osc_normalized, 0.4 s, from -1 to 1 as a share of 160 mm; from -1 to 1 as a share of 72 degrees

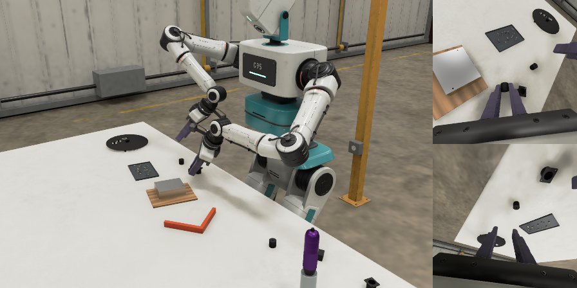R 348 -255 116, 35 -54 -77, 84 54 1, 39. L 397 -72 46, 16 -56 -81, -60 -71 37, 21. Base. Camera 1081 1237 751, -48 -79 -38, -85 52 -2

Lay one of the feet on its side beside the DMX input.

[0.000, 0.000, 0.000, 0.000, 0.000, 0.000, 0.39, 0.099, -0.317, -0.065, 0.115, -0.251, -0.191, 0.99, 0.000, 0.000, 0.000]
